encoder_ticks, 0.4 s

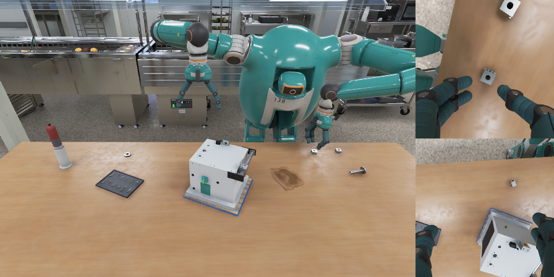R joints -29 102 58 125 108 -93 -52, 309 -396 260, 0 0 -100, 0 100 0, 126, tips 0 -75 146, 12 74 147, -12 74 147. L joints 96 50 -97 140 -110 73 129, 259 105 54, -2 1 -100, 96 29 -2, 34, tips 0 26 146, 12 -25 147, -12 -25 147. Torso joints 450. Base. Camera 1094 -365 607, -84 0 -54, 0 100 0
1716,3208,2710,3465,3276,987,1452,126,0,-75,146,12,74,147,-12,74,147,3136,2619,945,3635,801,2878,3519,34,0,26,146,12,-25,147,-12,-25,147,450,0,0,2048

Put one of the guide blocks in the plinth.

1716,3208,2710,3464,3277,987,1452,126,0,-75,146,12,74,147,-12,74,147,3132,2616,943,3629,797,2876,3515,34,0,26,146,12,-25,147,-12,-25,147,450,0,0,2048
